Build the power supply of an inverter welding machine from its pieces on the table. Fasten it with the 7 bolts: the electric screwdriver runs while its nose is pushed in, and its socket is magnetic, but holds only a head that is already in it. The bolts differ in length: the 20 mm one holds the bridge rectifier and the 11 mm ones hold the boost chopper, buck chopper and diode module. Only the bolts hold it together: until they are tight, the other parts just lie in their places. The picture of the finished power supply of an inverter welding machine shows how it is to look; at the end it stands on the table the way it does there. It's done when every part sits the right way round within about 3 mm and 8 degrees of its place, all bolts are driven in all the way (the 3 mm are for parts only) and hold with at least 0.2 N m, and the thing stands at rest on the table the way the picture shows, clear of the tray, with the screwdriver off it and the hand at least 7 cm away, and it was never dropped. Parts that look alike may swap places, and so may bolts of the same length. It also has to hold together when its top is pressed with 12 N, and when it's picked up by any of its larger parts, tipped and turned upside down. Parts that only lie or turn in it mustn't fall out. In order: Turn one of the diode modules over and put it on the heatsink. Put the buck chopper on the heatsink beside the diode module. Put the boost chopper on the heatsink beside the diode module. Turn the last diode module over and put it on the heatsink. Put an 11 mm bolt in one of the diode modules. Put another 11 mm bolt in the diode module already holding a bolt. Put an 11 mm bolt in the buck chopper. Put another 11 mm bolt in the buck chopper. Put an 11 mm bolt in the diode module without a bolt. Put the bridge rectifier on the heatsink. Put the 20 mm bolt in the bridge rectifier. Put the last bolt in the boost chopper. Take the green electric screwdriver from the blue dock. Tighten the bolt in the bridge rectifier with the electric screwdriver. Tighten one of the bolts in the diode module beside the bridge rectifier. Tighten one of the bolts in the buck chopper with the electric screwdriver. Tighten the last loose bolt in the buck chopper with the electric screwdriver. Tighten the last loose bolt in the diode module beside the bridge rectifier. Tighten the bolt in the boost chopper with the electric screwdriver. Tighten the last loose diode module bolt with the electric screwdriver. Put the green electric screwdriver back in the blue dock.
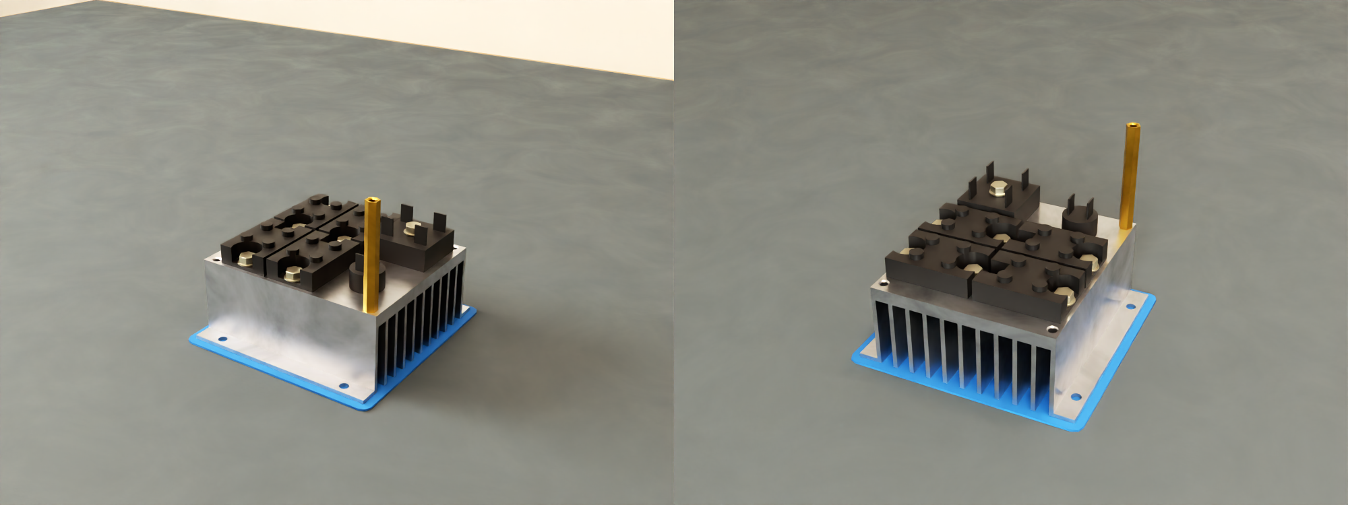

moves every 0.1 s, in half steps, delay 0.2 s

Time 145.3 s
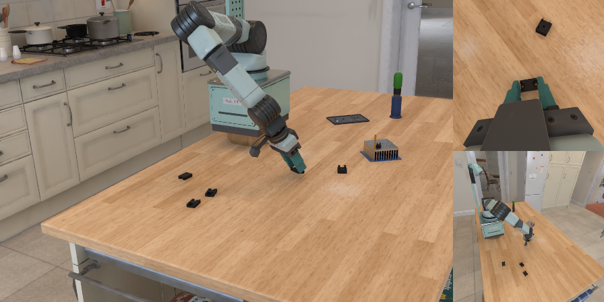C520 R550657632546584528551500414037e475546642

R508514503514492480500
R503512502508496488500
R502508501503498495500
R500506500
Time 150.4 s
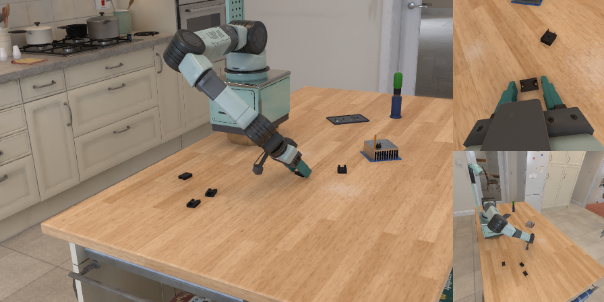C520 R553660633554575538558500419052e470561642

R498500499477500530500
R500500500478498529500
R498500499480498530500
R498502499479500531500
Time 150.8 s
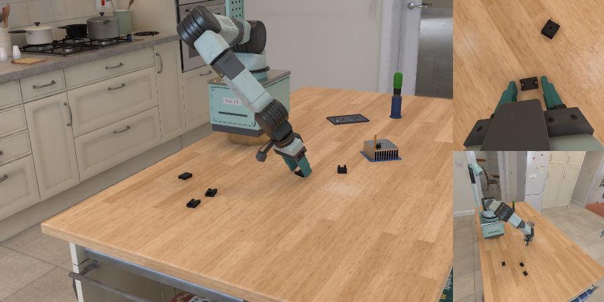C520 R553660633536590526558500418052e487542638

R498504499477500530500
R501504498478500529500
R499504497479500527500
R498504499484500523500
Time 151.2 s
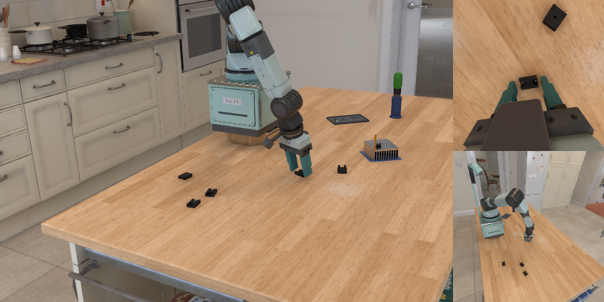C520 R552661632518598513558500419052e509530638

R498504499489500517500
R500502500
R500500500498498503500
hold
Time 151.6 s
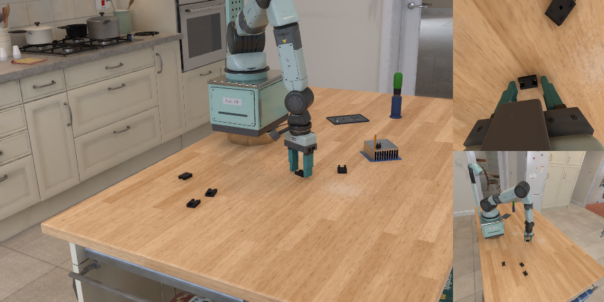C520 R552662632501600501558500419052e537524644

hold
hold
hold
hold
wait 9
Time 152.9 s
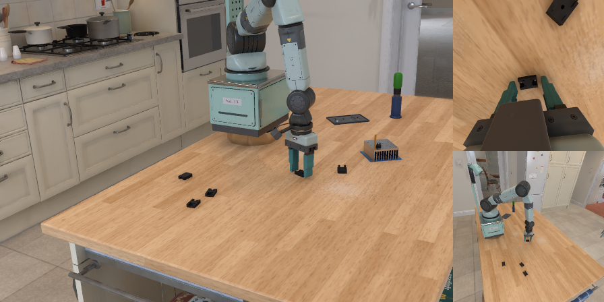C520 R552662632500600500559500419052e538524645

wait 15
R500500500500500500460
R500500500500500500460
R500500500500500500460
R500500500500500500490
R500500500500500500490
R500500500500500500490
